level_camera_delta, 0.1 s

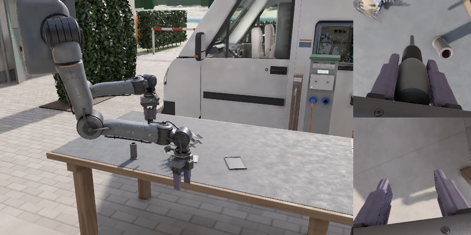R 16 691 1222, 0 100 0, 59 0 81, 60. L -154 574 1758, 0 100 0, -94 0 -35, 37. Base. Camera 820, 0 31 95, 100 1 0

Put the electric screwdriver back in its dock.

R501500502500500500500 L501498501500500500463 B449502479
